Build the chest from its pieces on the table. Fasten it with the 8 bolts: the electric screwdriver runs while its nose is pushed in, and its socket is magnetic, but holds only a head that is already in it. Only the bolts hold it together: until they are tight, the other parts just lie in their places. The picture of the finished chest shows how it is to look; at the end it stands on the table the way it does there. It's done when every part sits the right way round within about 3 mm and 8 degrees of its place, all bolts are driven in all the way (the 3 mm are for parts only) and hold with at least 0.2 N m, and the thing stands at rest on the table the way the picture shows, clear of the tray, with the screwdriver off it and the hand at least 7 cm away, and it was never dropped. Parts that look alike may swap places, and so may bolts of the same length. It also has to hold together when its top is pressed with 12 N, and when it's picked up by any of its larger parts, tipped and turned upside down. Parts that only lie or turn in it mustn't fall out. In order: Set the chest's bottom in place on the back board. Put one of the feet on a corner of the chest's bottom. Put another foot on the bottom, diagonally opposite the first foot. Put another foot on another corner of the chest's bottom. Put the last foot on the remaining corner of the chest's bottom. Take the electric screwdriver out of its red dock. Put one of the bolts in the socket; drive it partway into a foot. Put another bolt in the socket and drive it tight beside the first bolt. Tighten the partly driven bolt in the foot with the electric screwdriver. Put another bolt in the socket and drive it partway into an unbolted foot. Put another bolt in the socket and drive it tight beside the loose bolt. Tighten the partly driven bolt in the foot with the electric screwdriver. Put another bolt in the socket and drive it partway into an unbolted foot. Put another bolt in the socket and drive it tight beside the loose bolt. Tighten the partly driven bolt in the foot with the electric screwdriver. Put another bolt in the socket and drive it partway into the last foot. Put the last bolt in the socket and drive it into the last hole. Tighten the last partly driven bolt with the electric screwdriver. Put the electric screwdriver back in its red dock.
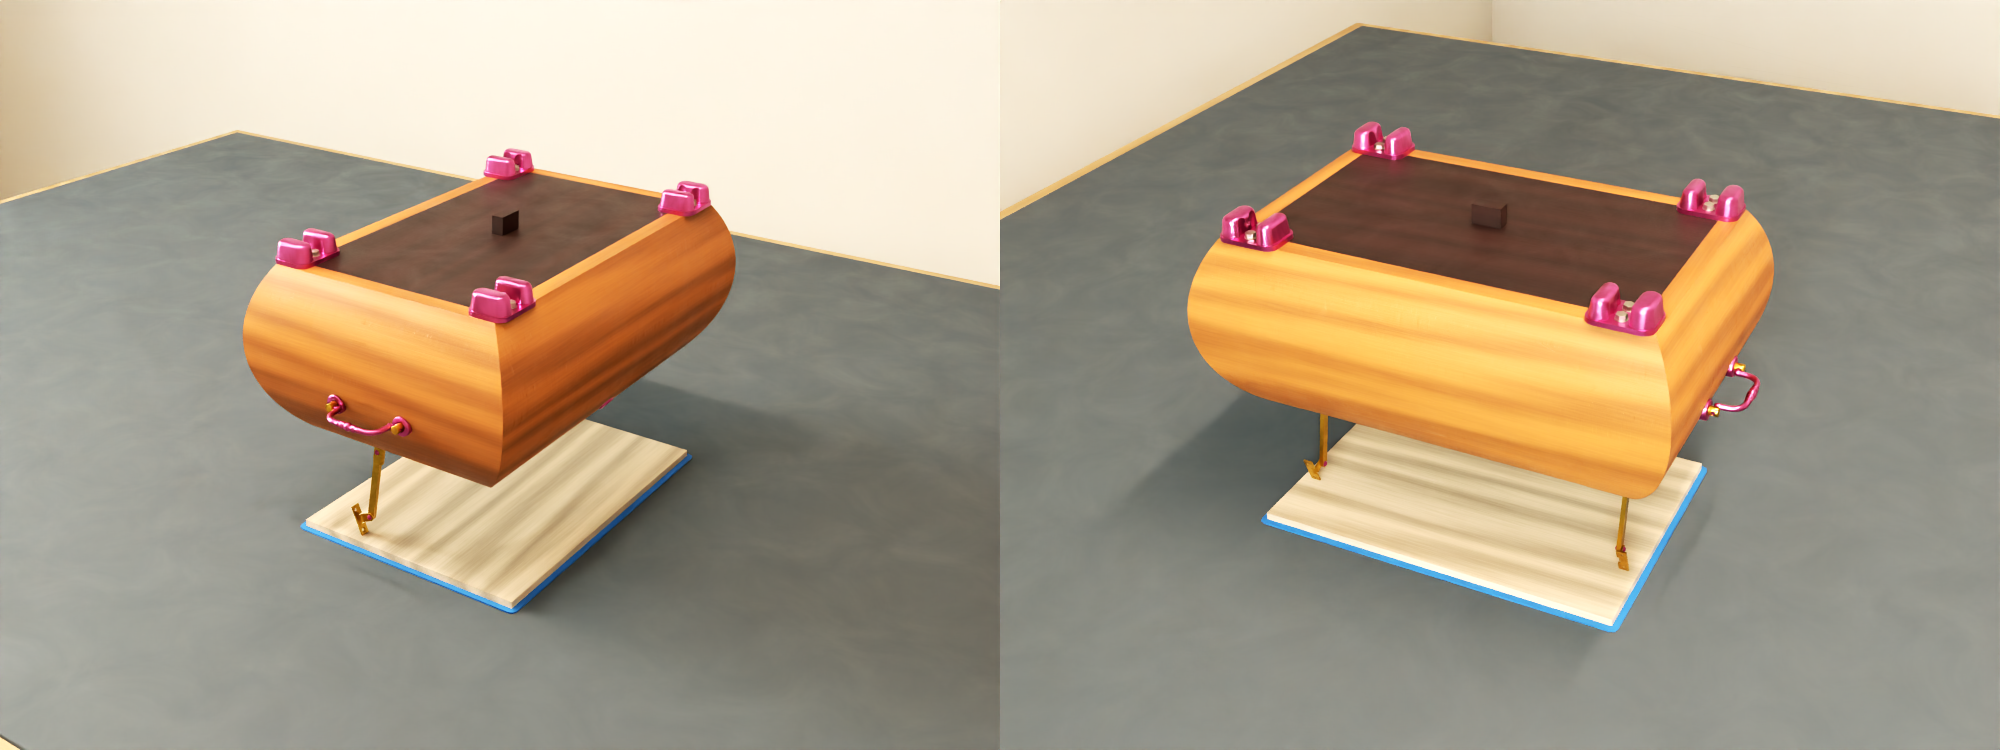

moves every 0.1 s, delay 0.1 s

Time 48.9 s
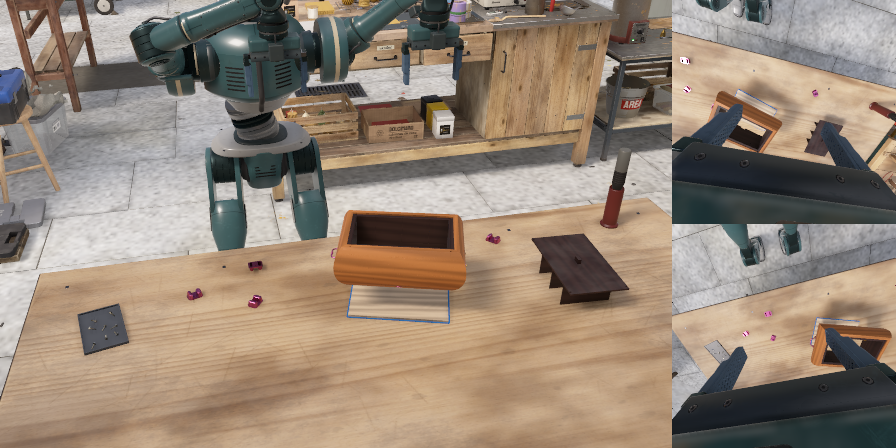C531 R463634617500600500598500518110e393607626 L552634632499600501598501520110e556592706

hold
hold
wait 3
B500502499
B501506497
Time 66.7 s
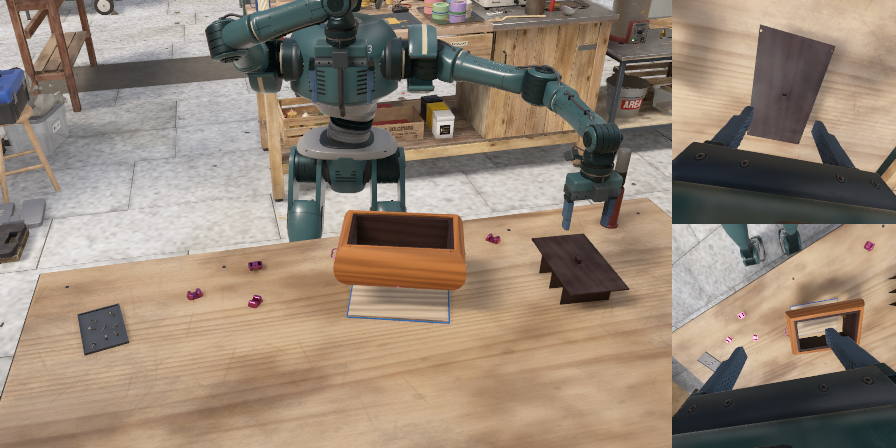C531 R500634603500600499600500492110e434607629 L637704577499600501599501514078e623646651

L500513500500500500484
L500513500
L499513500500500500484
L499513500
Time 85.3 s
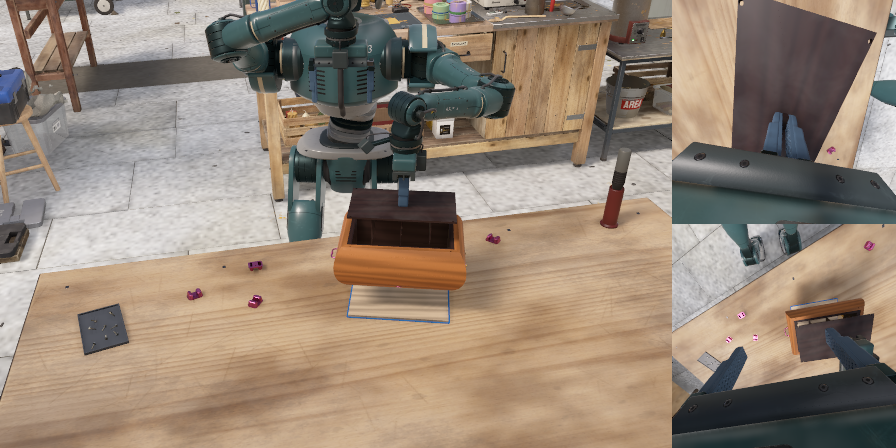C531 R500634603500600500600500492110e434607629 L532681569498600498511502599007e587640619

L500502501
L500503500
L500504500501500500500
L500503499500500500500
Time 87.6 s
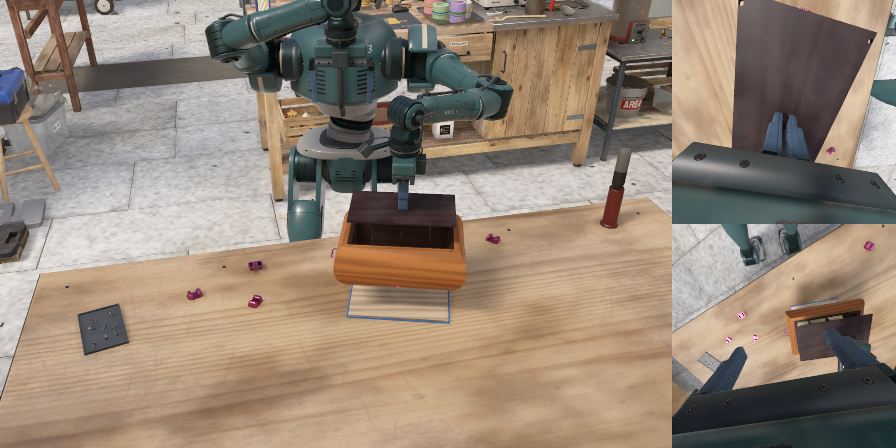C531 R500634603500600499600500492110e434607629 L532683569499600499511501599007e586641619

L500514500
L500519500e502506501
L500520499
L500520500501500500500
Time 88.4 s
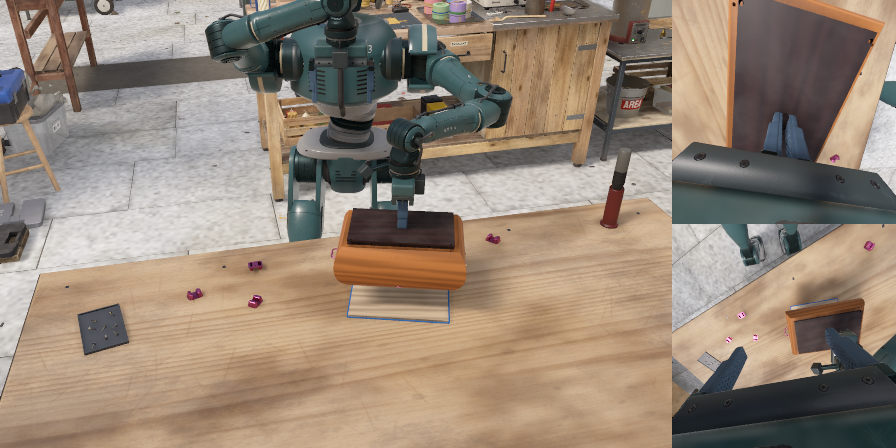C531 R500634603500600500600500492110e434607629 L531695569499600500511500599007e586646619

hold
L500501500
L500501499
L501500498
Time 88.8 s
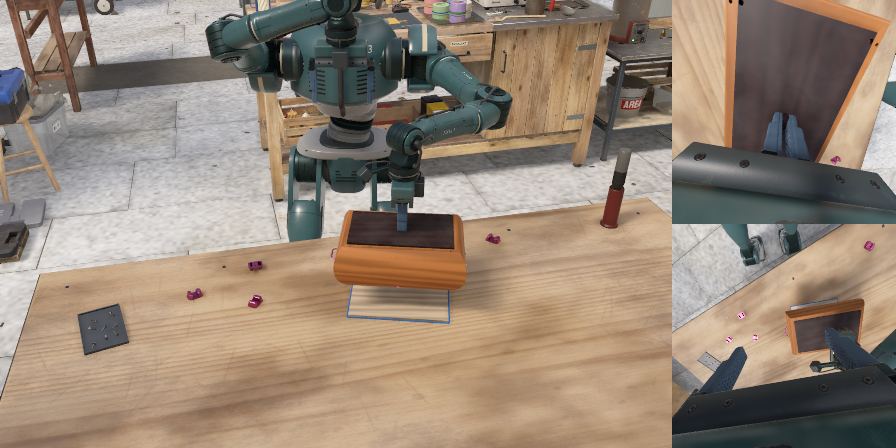C531 R500634603500600499600500492110e434607629 L531696569499600500511500599007e586647619

L501500498
L502500498
L502501497
L502501498
L501502499
hold
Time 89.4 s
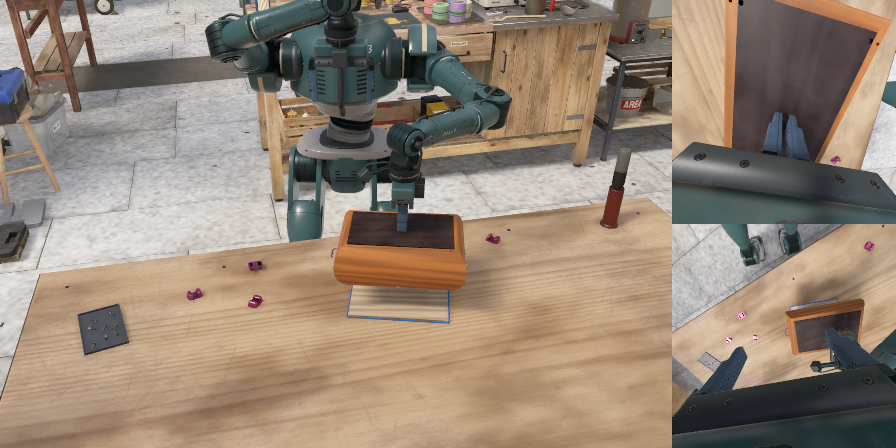C531 R500634603500600499600500492110e434607629 L532697569499600501511500599007e586647619

hold
hold
L501501499
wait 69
R499502500 L501500499500500500514
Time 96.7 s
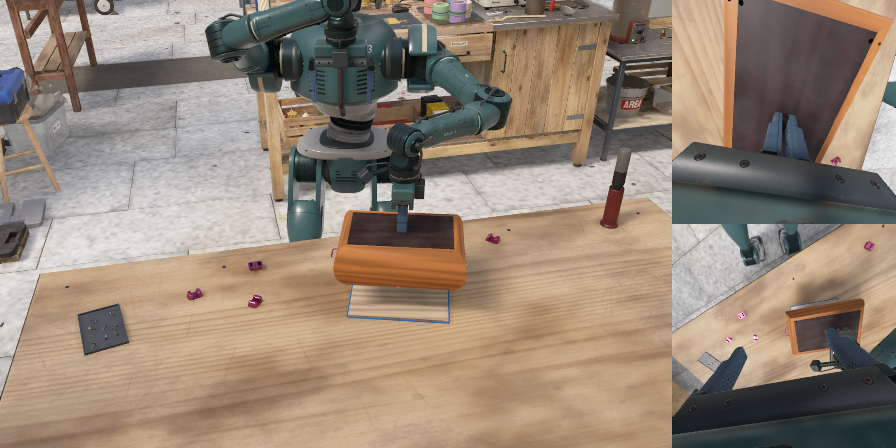C531 R500634603500600499600500492110e434607629 L532697569499600500511500599007e586647619

R496508500500503500500e493498502 L500500499500500500507
R491515499500506500492e486495505 L500500500500500501508
R484525499500510500500e478495507 L499499501
R479534499500513500488 L500497501500500500500
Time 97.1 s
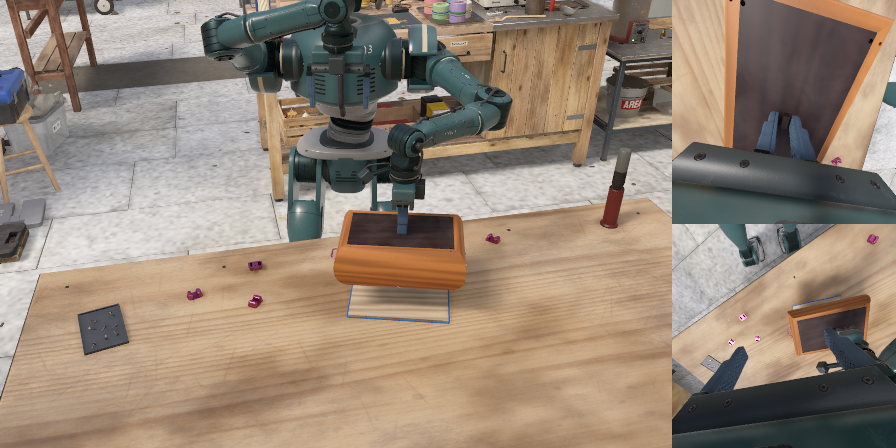C531 R497639603500600499599500486103e431606630 L532697568498600500511500599020e586647619

R476541498500515500500 L500490500
R475544498500516500493e471517501 L501481500
R475544499500517500500 L504471502
R474544499500517500494 L507466504499500500500
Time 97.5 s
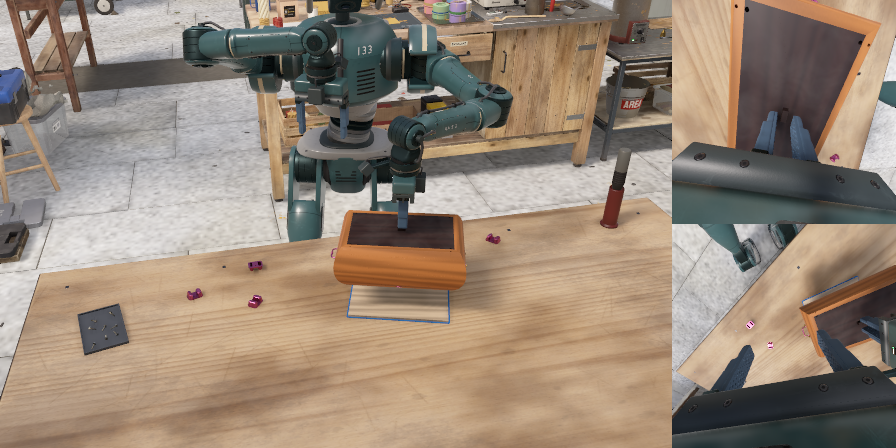C531 R487656602500600499593500464088e419610631 L532692569498600500511500599020e586646619

R473544499500516500500 L507472503e506484502
R473545498500516500493 L504482502
R474545499500517500500 L502490501
R474544500500517500494 L502495500500500499500
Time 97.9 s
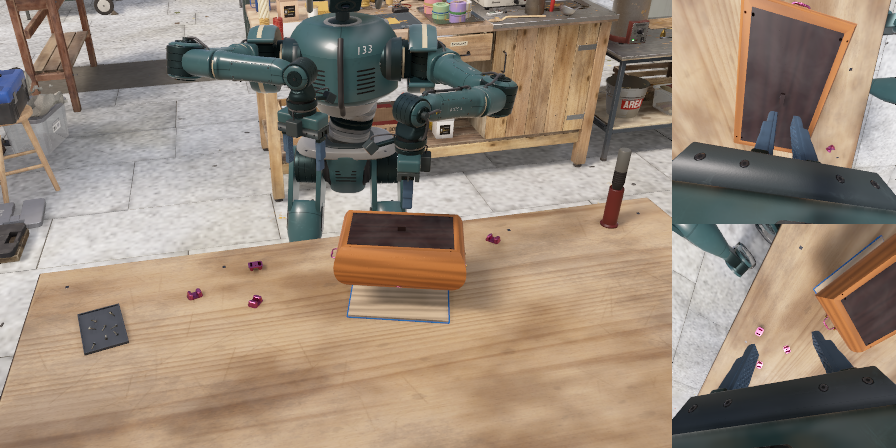C531 R476675601500600499582500443075e408618633 L534681570498600499511501599020e589640620

R474544500500516500500e479517509 L502497500
R473544499500516500493
R473544499500517500500
R474544499500517500493
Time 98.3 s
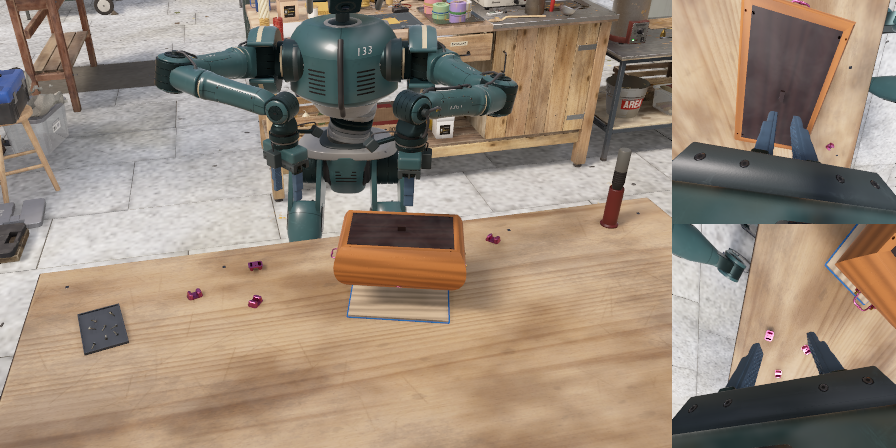C531 R464694601500600499566500425062e400627636 L535680570499600499511501599020e589639620

R474544500500516500500
R473544500500516500494
R472545500500517500500
R473544500500517500494e490517509
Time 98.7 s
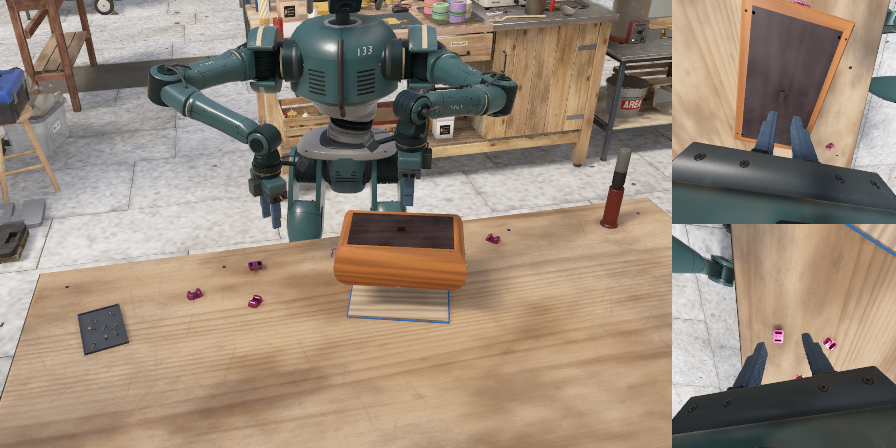C531 R453713601499600500545500411049e393636640 L535680570499600499511501599020e589639620

R476541499500515500500 Le501499500
R479535498499513500500e494515506
R485525499499510500500
R491518501500506500500
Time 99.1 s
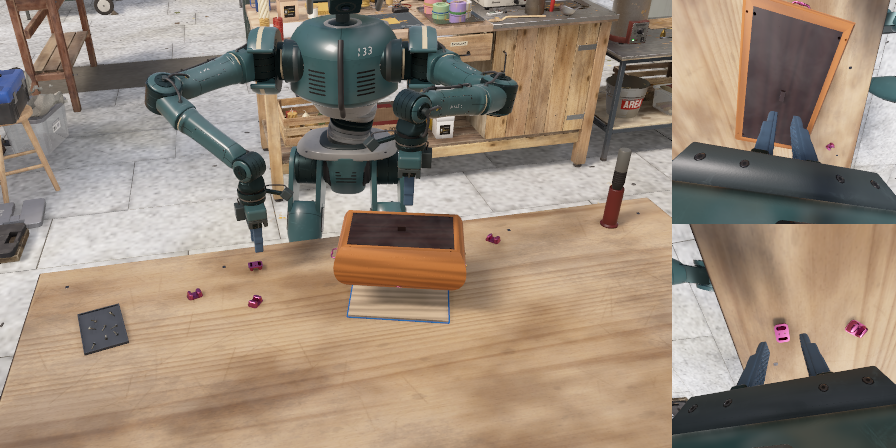C531 R443730600499600499525499403043e389642642 L535680570499600499511501599020e589639620

R496507499500503500500
R498504500500502500503
R499502500
R499501500500500500495
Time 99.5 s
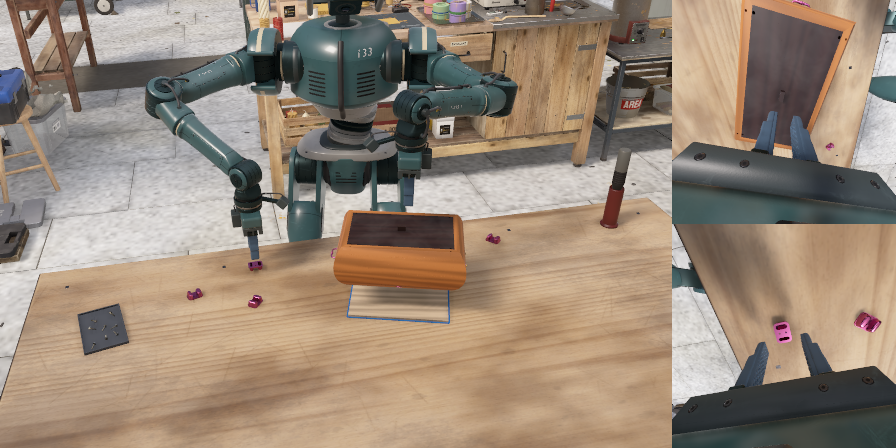C531 R441733600500600499521500402046e389645643 L535680570499600499511501599020e588640620

hold
hold
hold
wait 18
R500502500
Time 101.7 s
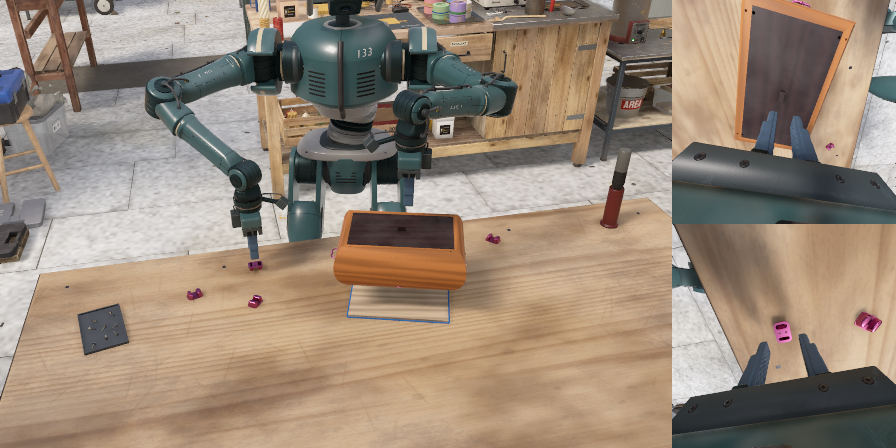C531 R441733600500600499521500402041e388645643 L535680570499600499511501599020e588640620

R500507501
R500513501
R500519501500501500500
R500520500
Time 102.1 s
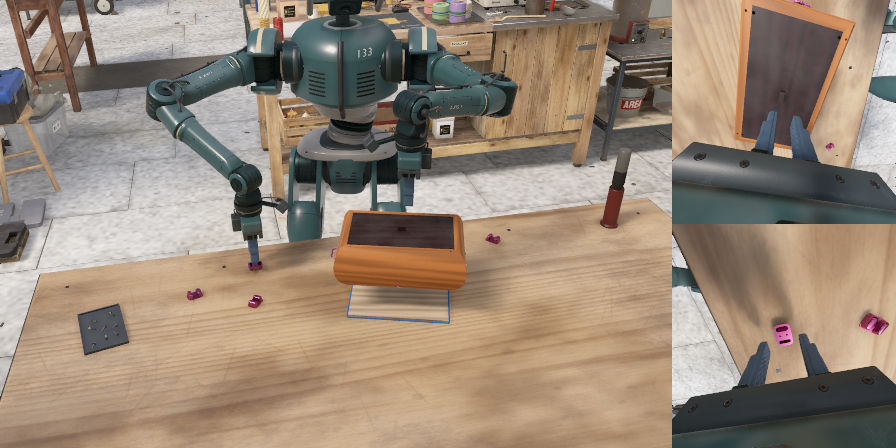C531 R441737600500600500521500402041e389647643 L535680570499600499511501599020e588640620

R500517500
R501512500
R500509500
R500506500
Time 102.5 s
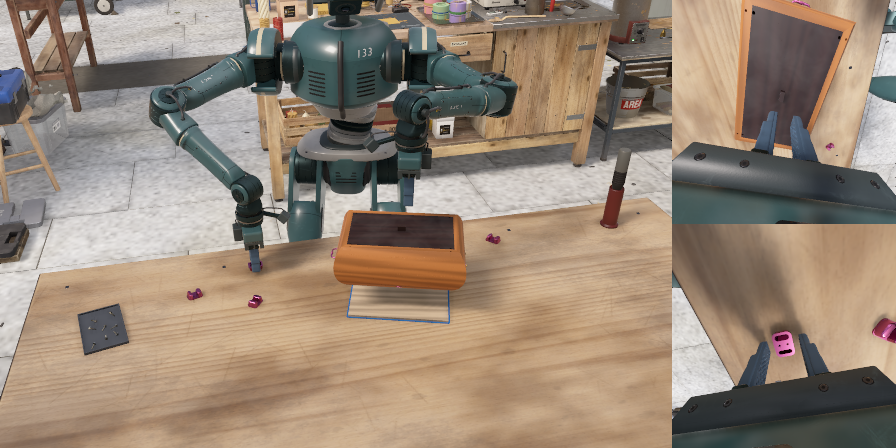C531 R441743601500600500520500402041e391651642 L535680570499600499511501599020e588640620

hold
R500501500
R500501500500500500460
hold
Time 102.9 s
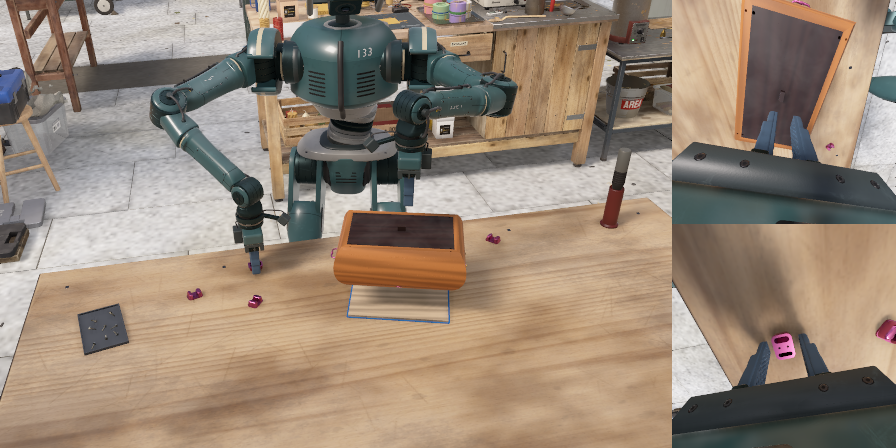C531 R441745601500600499520500402041e391652642 L535680570499600499511501599020e588640620

hold
hold
hold
hold
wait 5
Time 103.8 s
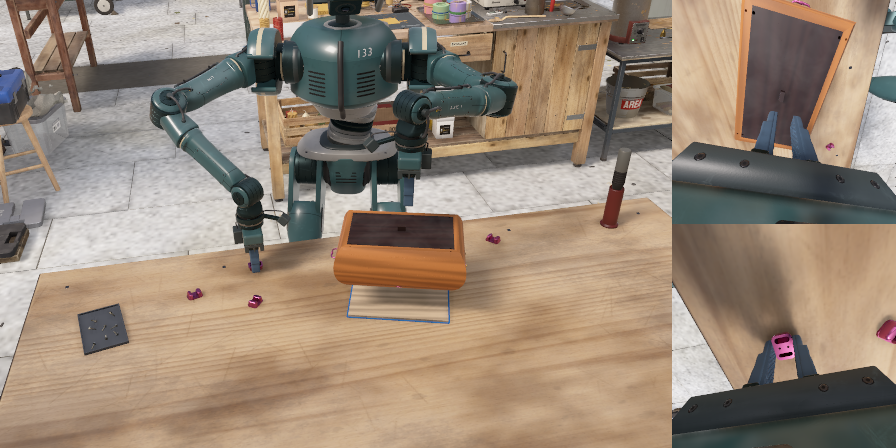C531 R441745601500600500520500402025e391652642 L535680570499600499511501599020e588640620

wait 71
R500497500 L498499501501501502505
R500491500 L492498502503504505500
R503483498497497497500 L483496503506509510500
R509474495491492490500 L471492506510514516500
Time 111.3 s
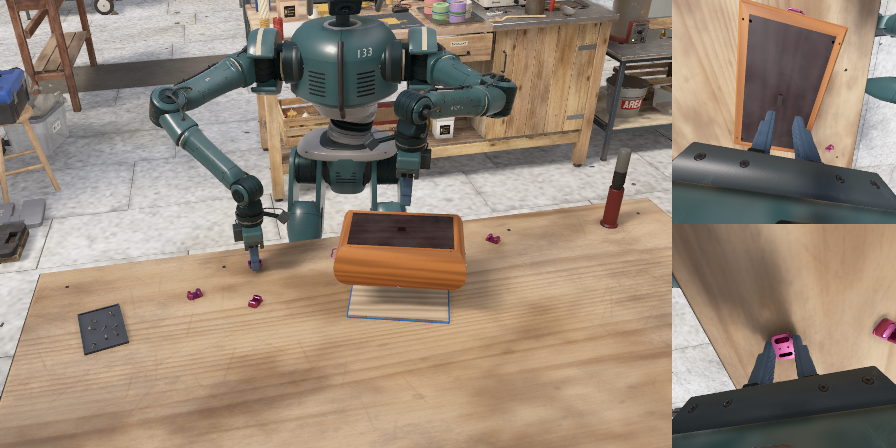C531 R441742601500600499520499402025e390651642 L533680571494600502516499599025e588640620

R515466492485487483500 L462489508512518522507
R520461490480484479500 L457486509512520526500
R522458488477483479500 L456485510512520529505
R523457487475483479500e480495530 L455484510510519532500
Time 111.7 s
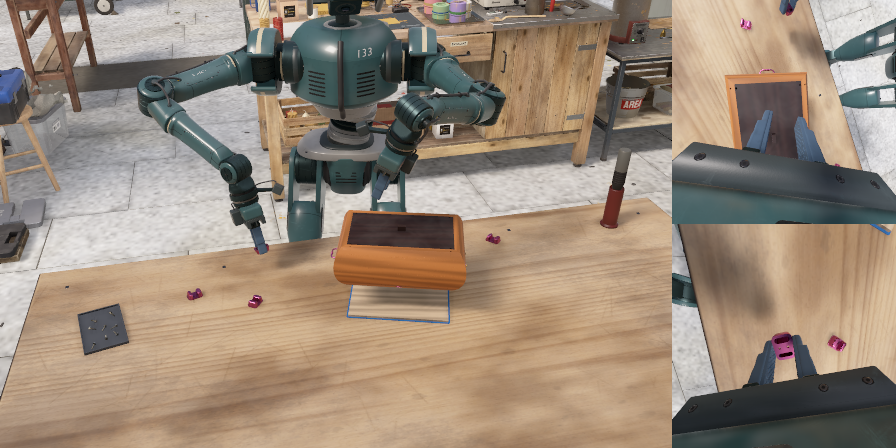C531 R448728597526594478535470411025e381647652 L516675574465591524543492590036e581644617

R523457488473484480500 L456485510508518533506
R523456488471485481500 L456484509507517534500
R522456490471487483500 L456484508506515534505
R521455489470489484500 L460483507504512533500
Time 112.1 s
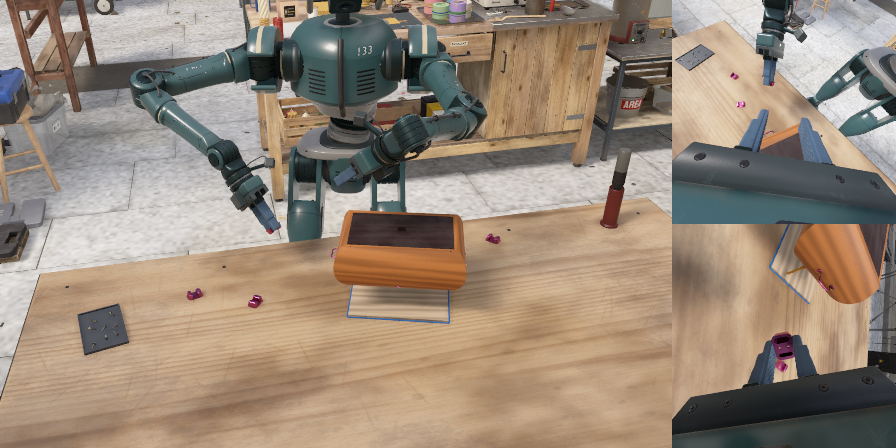C531 R458709592558568455539429441025e374647663 L498668577437562547565509575047e570650615

R520457491471490485500 L466485507502508529500
R516463492475494488500e499495500 L478490504501505520500
R511469493478496490500e501488495 L488494502501502511500
R511472496480496491500 L492496502501501507500
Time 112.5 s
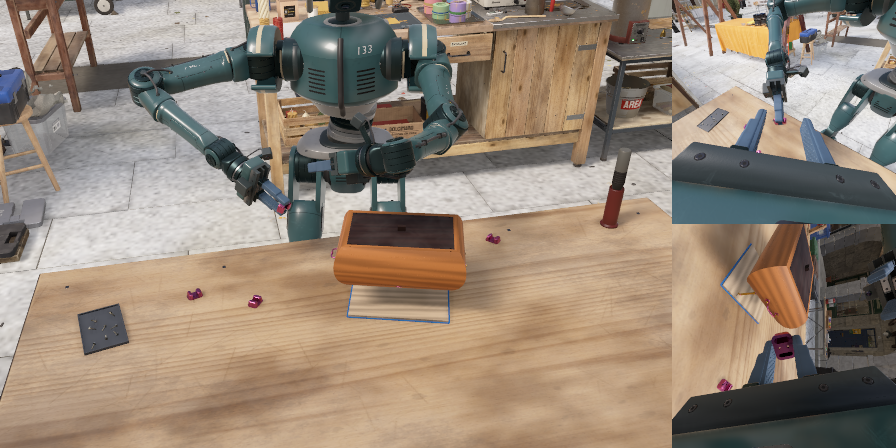C531 R465692589574535442527406478025e372647667 L485662580425535556566531568048e560656615

R514468496478496490500 L494498501500501505505
R516461494472498488500e504513492 L495497500500501504500
R516458494469500487500 Le500502499
R515457494469501488500 L499500500500500501497
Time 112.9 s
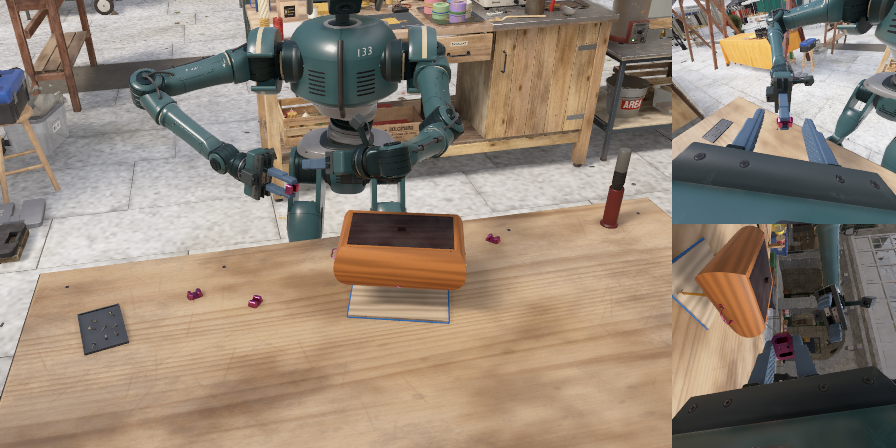C531 R471678587579501439512402514025e373647664 L483662580423529557564536568053e557657615

R512465495476501490500
R508478498484501493500
R504488499491501496500
R502493499495501498500
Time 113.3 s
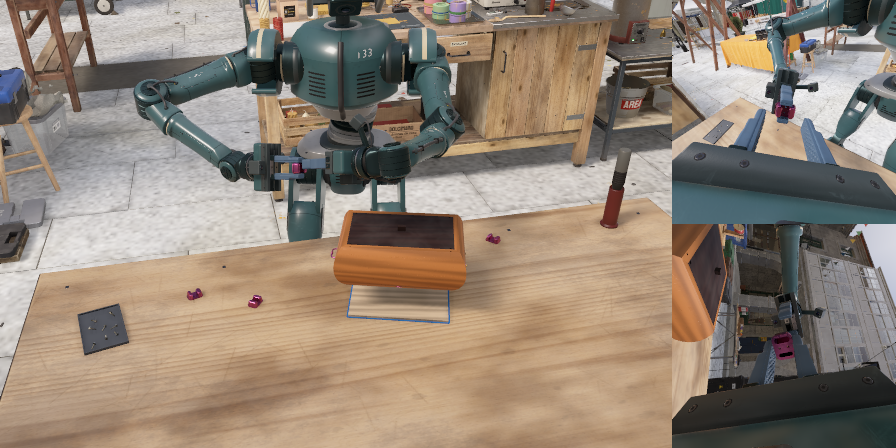C531 R476665585577472442501410544025e377652659 L483662580423529557564536568050e558657615

R501497499498501499500
R501499499499500499500
hold
R500500500
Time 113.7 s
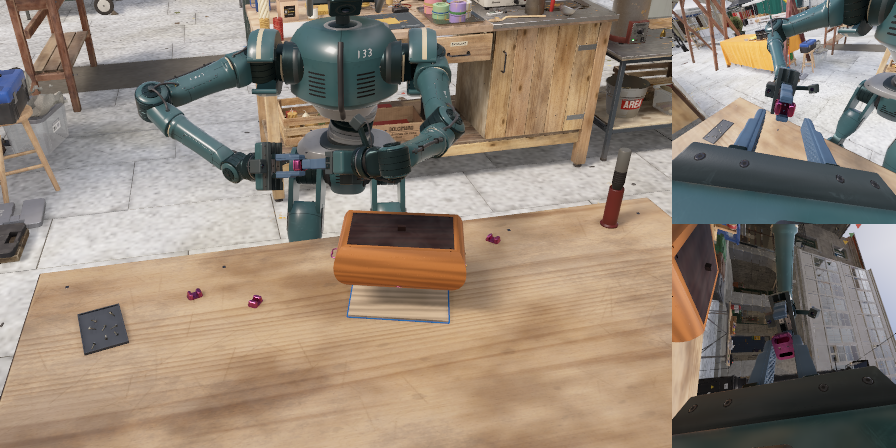C531 R476663585576469443499412547025e378653658 L483662580423529557564536568050e558657615

hold
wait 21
L498501502
L494503506
L489505509
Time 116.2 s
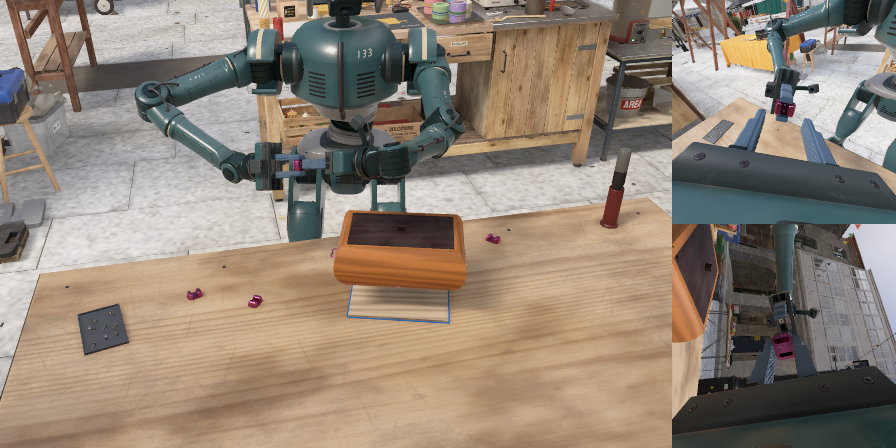C531 R476663585576469443499411546025e378653658 L482662580423529557564536568050e558658615

L486507511
L486506510
L489505508501500500500
L492503506
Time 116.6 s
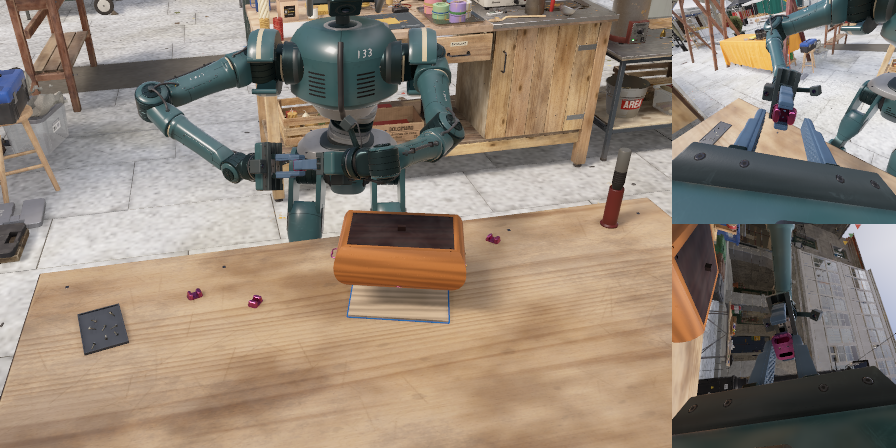C531 R476663585576469443499411546025e378653658 L477664584423529557564536568050e558661616

L495502504
L496501503
L498500502
L499500501
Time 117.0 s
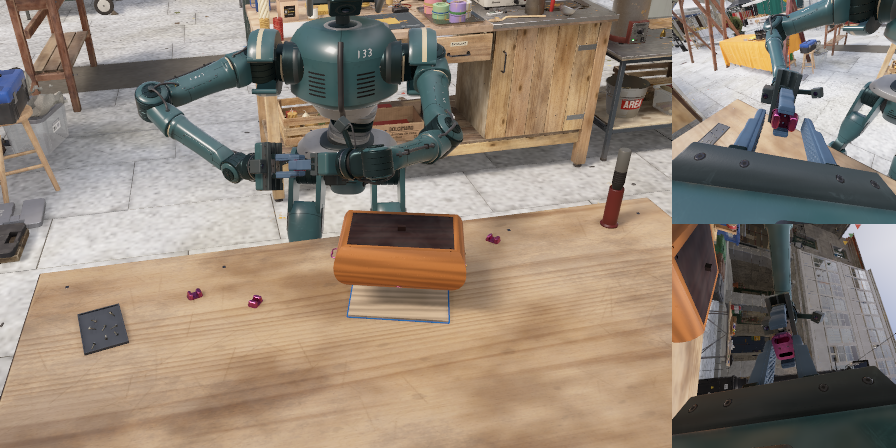C531 R476663585576469443499411547025e378653658 L475665586423529557564536568050e557663616

hold
L500500500500500500460
L500500500500500500460
L500500500500500500460
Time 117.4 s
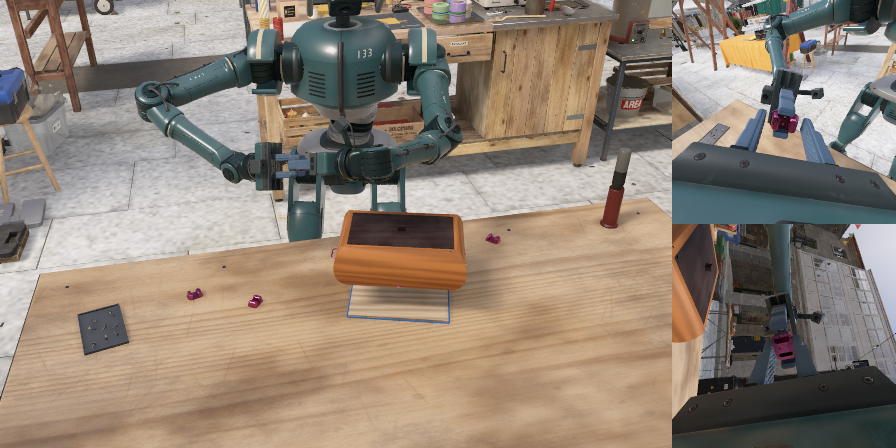C531 R476663585576469443499411546025e378653658 L474665587423529557564536568044e557663616

L500500500500500500464
hold
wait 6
R500500500500500500514
R500500500500500500508
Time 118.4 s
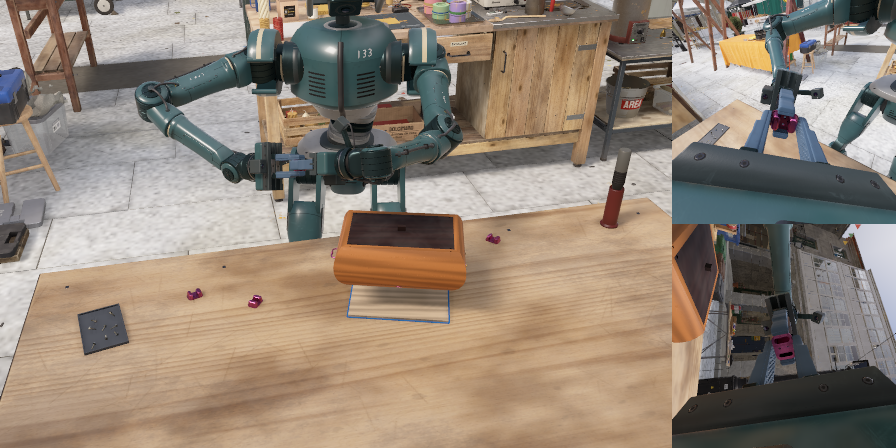C531 R476663585576469443499411546025e378653658 L474665587423529557564536568035e557663616

hold
hold
R500500500500500500506
hold
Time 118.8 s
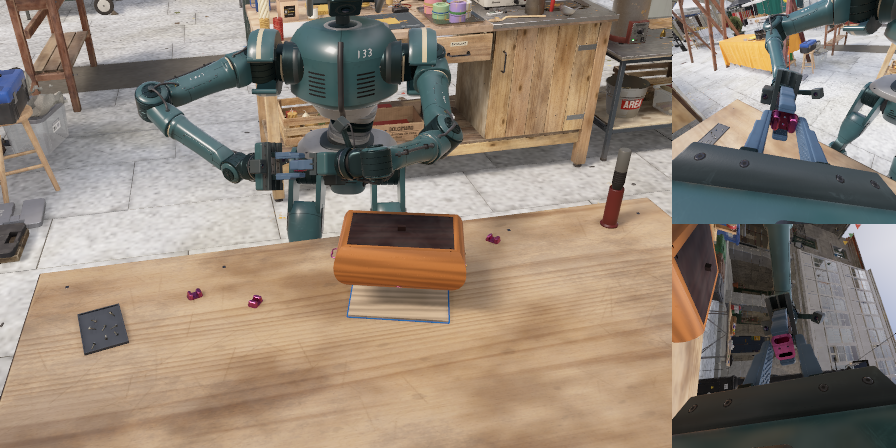C531 R476663585576469443499411547034e378653658 L474665587423529557564536568035e557663616

R500500500500500500503
R496502503
R491504507500500500506
R483506513
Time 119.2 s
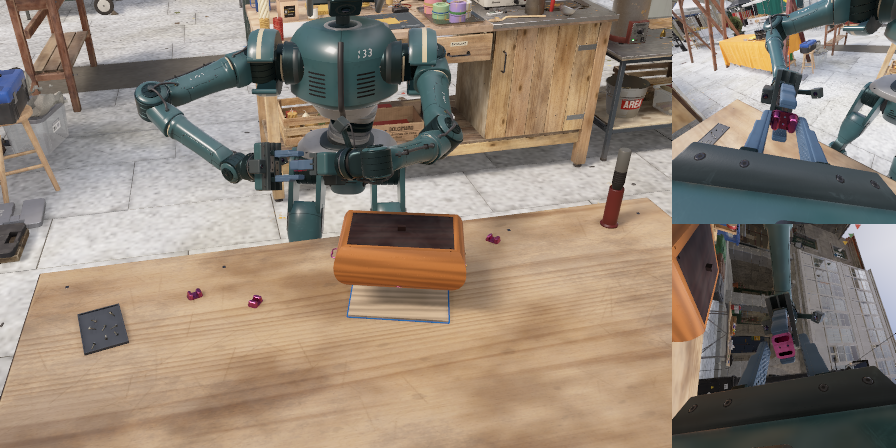C531 R475664586576469443499411546046e377653658 L474665587423529557564536568035e557663616

R478507517500500500503
R480507516
R485506511
R492504506
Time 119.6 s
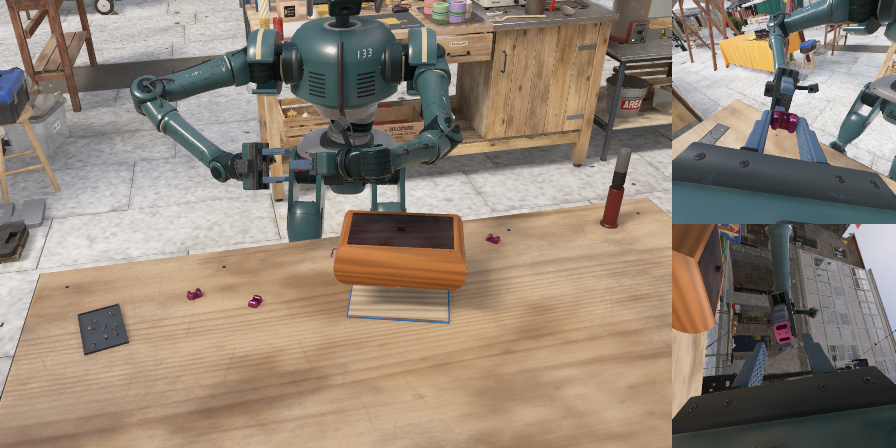C531 R467667592576469443500411546051e373652666 L474665587423529557564536568035e557663616

hold
hold
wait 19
L501500500
R500501501504500501500 L507502497497500499500
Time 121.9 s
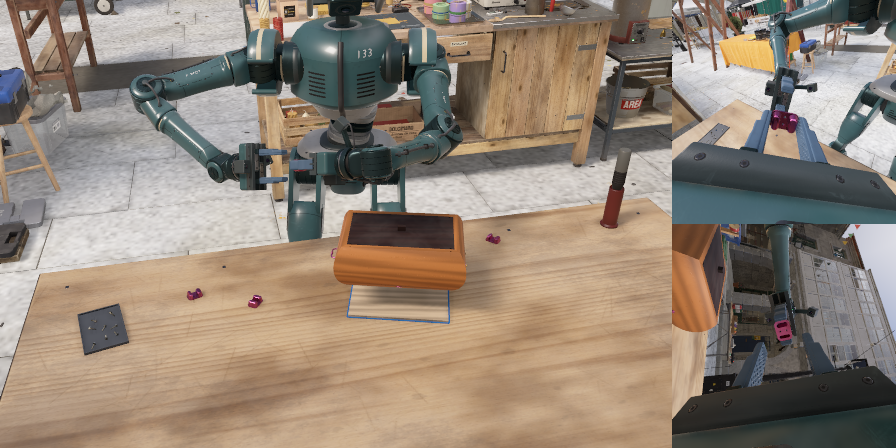C531 R466667593576469443499411546051e372652668 L474665587423529557564536568035e557663616

R501503503509499503500 L515506493493501497500
R503504505517498506500 L527510488488502494500
R504506506525497508500 L537514483483504491500
R503507507529499510500e493481516 L542515480481505489500
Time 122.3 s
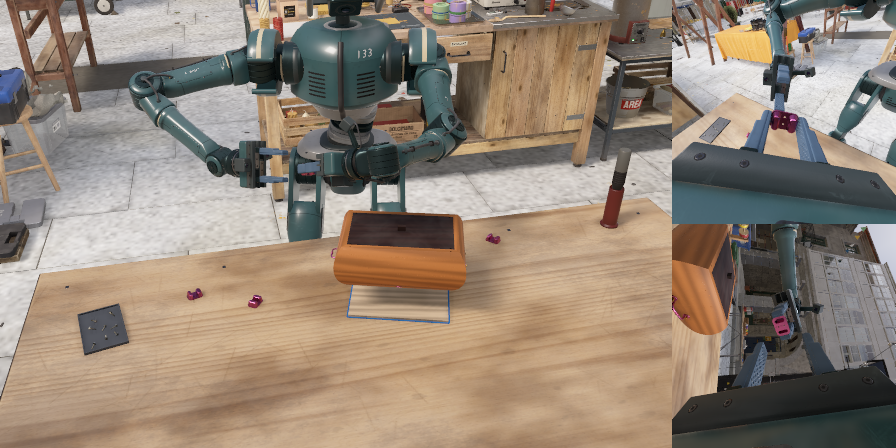C531 R466668594578481440503406534051e371650671 L480668584426538555567539563035e560661616

R502507508530501510500 L542515479481506489500
R504506511527500508500e497498511 L536513482484506491500
R503505509520500506500e498510508 L526510487489504493500e509490499
R500503503513502505500 L518507491492503495500
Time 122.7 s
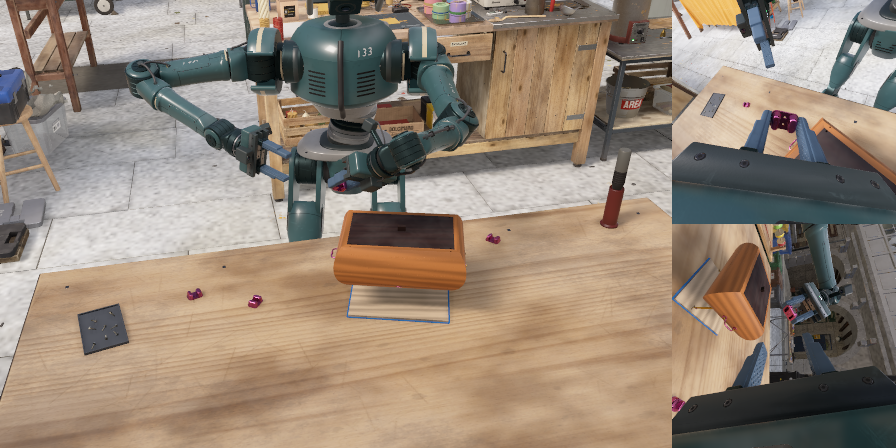C531 R467671597579516440515401494051e368645677 L498674576437561547577543547035e566655615

R499502502511503505500 L517504492493503495500
R500502503511503504500 L517506493494503495500
R501502504511502504500 L517506492494502496500
R501504505515504506500 L523509489491503494500
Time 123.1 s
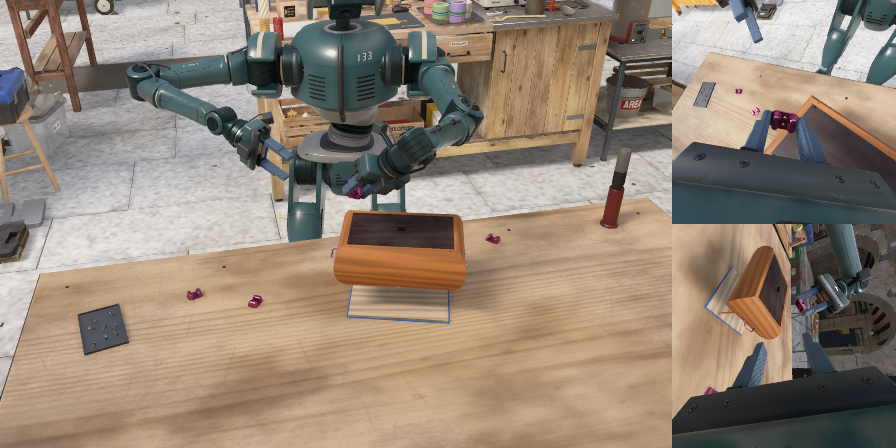C531 R467672599575533442522406475051e368647678 L505676572444571543582542539035e568652615

R500506508524507509500 L536513482486507490500
R498506507530510512500 L547517477482509487500
R494507501532512514500 L551517475481510486500e515488503
R492506496531515515500e517483461 L552517476482511485500
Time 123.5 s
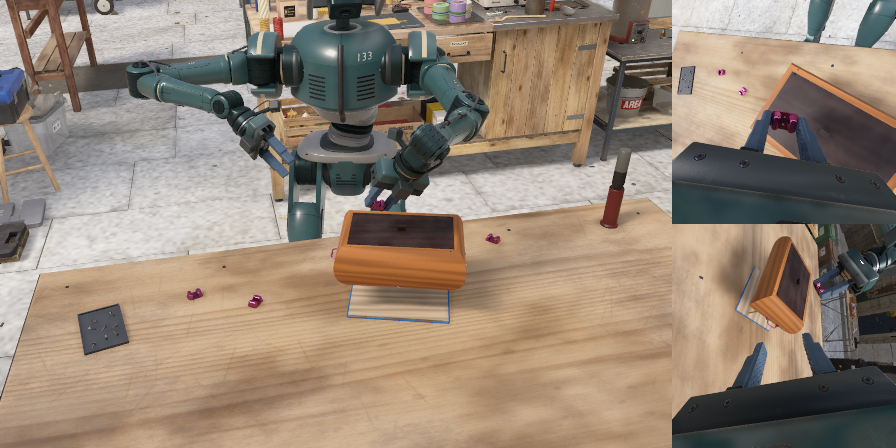C531 R467674601564558450528422445051e370643672 L519681565457584533590536524035e572649615

R490506495529516516500 L552517476483511484500
R489507495528517517500 L552518477484511484500
R489503494526519519500 L549515478485511484500
R490502495524519520500 L542512481488509486500
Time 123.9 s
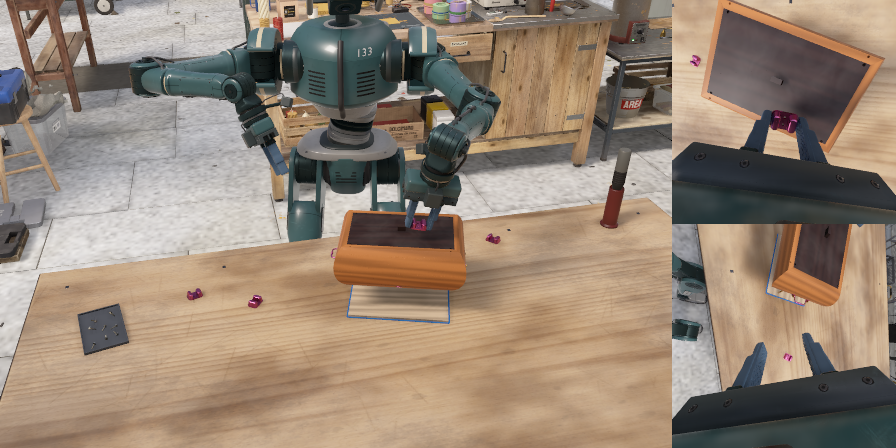C531 R463677599538588471525460412051e379636655 L541689555482597515598518502035e579646617

R490501496520518520500 L530508485492506490500
R491502497516516517500e529482475 L517504490495504494500
R494501498510511512500 L508502495
R497500498506506507500e514488492 L504500497499501499500
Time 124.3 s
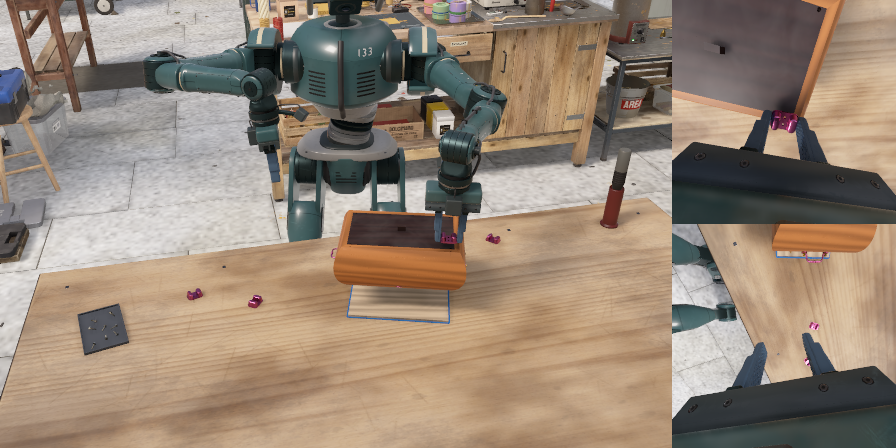C531 R459678597507600494506493400051e392628642 L555692549498600503599502490035e582645618

R498500499503503504500
R499500500501502502500 L500500499
R500500500
hold
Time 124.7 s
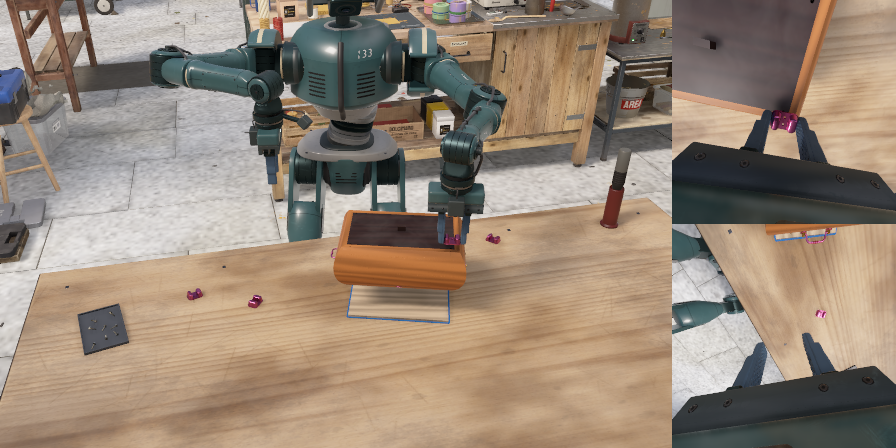C531 R458678597500600499500499400051e396625640 L556693548499600502599501489035e582646618

R500501499500500500500
R500500500
hold
hold
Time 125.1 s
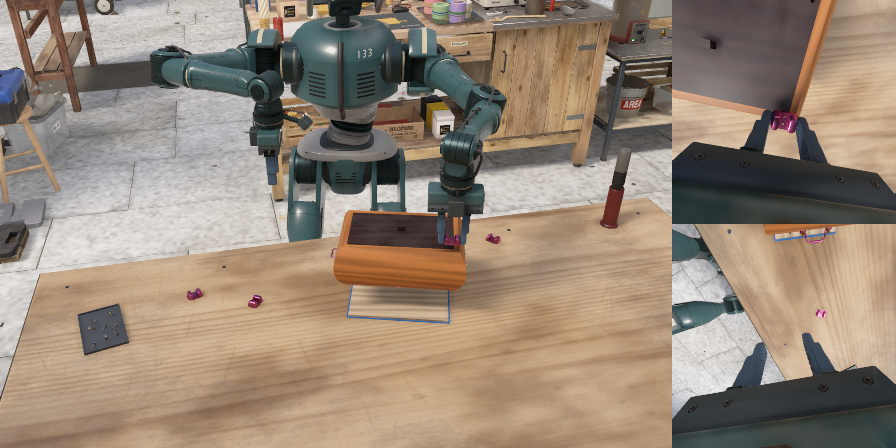C531 R458678597499600499499499400051e396625639 L556693548499600503599501489035e582646618

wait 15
L500501500
L500505500
L500510499e500501500
L499510499
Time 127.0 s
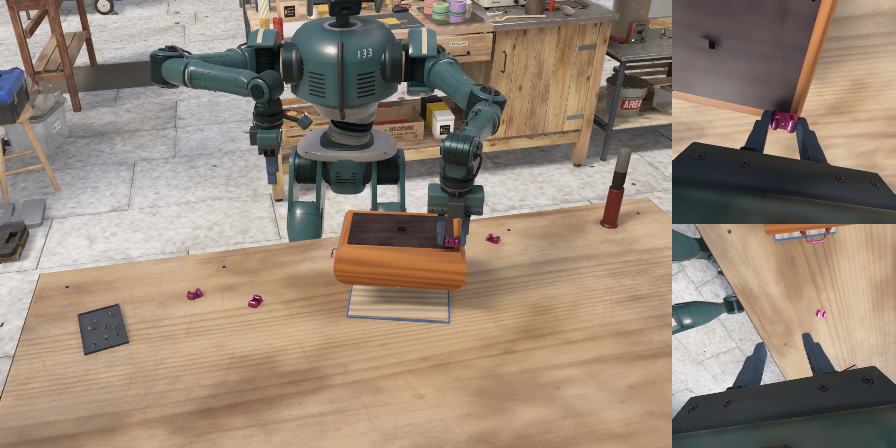C531 R458678597499600499499499400051e396625639 L556694548499600503599501489035e582646618

L500507500
L500505500
L500504500
hold
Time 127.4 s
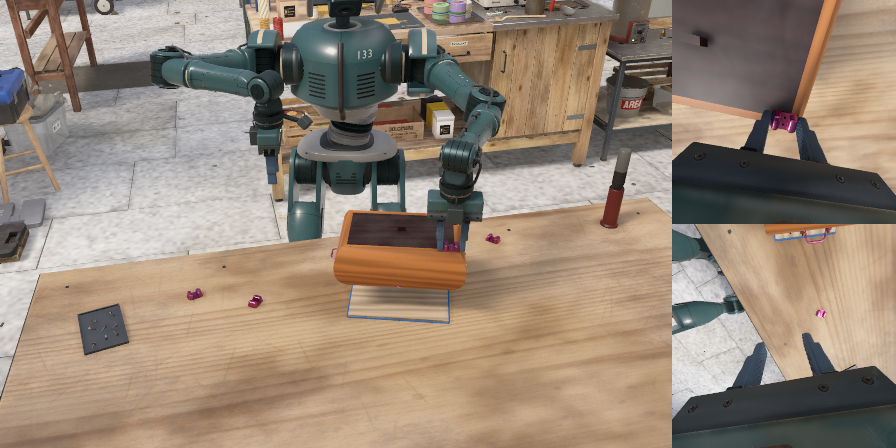C531 R458678597500600499499499400051e396625639 L556697548499600503599501489035e582647618

L500501500
hold
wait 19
L500501500500500500514
L500500500500500500507
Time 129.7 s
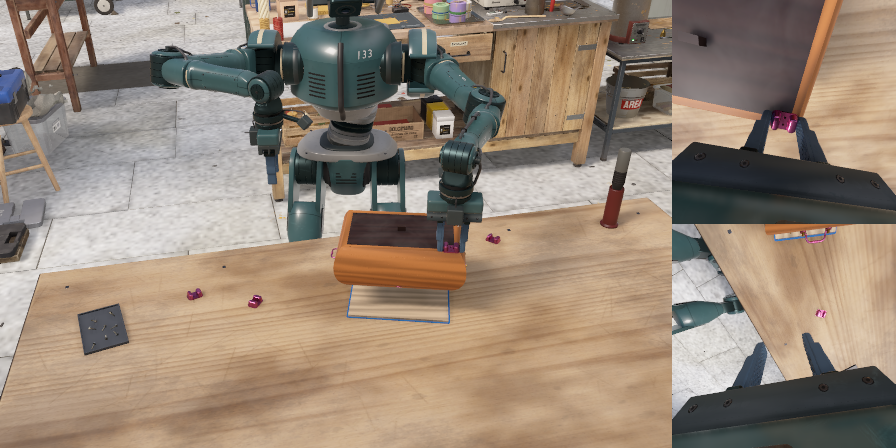C531 R458678597500600499499499400051e396625639 L556698548499600502599501489035e582647618

L500500500500500500510
hold
L500499500500500500505
L500494500
